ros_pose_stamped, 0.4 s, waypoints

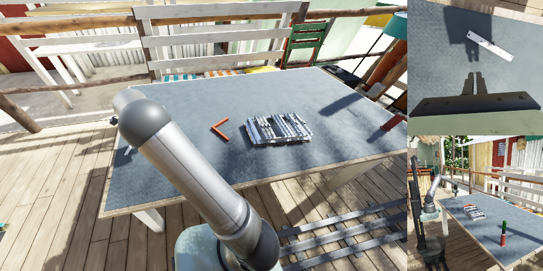R 551 334 53, -2 9 -100, 96 27 0, 6. Base. Camera 10 134 629, 66 -14 -74, -20 -98 0
pose: {position: {x: 0.5511, y: 0.3336, z: 0.0529}, orientation: {x: -0.603, y: -0.796, z: -0.028, w: 0.036}}
gripper: {position: 0.0061}
base: {forward: 0.0000, left: 0.0000, turn_left: 0.000}

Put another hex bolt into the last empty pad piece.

pose: {position: {x: 0.5513, y: 0.3776, z: 0.0502}, orientation: {x: -0.742, y: -0.656, z: -0.107, w: 0.093}}
gripper: {position: 0.0035}
